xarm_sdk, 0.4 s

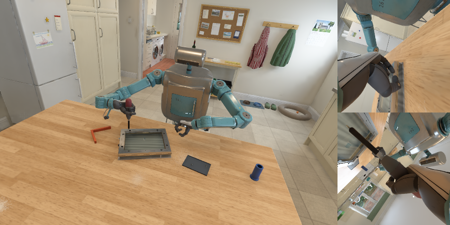R 607 -219 1001, 55 83 2, -83 55 6, 0, tips 36 62 103, 20 36 70, 5 35 69. L 466 31 824, 25 -45 -86, 59 77 -24, 3, tips 18 -34 106, 18 -61 108, 6 -44 75. Base. Camera 1406 153 1501, -86 -18 -48, -26 96 10
right.set_servo_cartesian([607.5, -219.2, 1000.5, 73.1, 86.7, 129.5])
right.set_gripper_position(0)
right.move_thumb(35.6, 62.4, 103.2)
right.move_index(20.3, 35.8, 69.8)
right.move_middle(5.4, 34.7, 68.8)
left.set_servo_cartesian([465.8, 31.1, 823.7, -164.3, 27.2, 150.1])
left.set_gripper_position(30)
left.move_thumb(17.7, -33.8, 106.0)
left.move_index(18.4, -60.6, 108.1)
left.move_middle(6.4, -43.9, 74.6)
base.move(0.0, 0.0, 0.0)

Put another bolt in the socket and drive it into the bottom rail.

right.set_servo_cartesian([620.4, -248.1, 973.6, 82.7, 86.8, 138.3])
right.move_thumb(34.2, 65.5, 102.3)
right.move_index(22.1, 46.7, 56.0)
right.move_middle(5.7, 44.7, 58.8)
left.set_servo_cartesian([470.4, 45.5, 820.3, -169.3, 14.9, 159.8])
left.move_thumb(17.7, -33.5, 107.0)
left.move_index(18.4, -60.5, 108.0)
left.move_middle(6.4, -43.7, 74.2)
